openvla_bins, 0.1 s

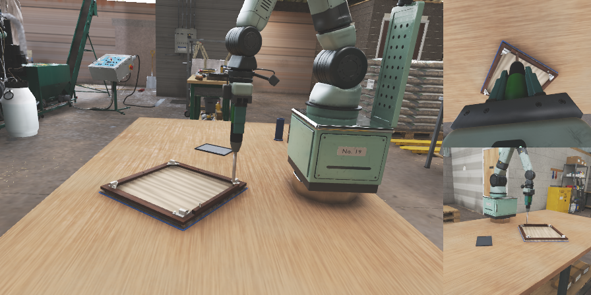R 44 -57 839, -5 95 29, 11 30 -95, 35. Camera 396, 5 -96 -29

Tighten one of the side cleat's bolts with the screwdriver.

128 128 128 128 128 128 68
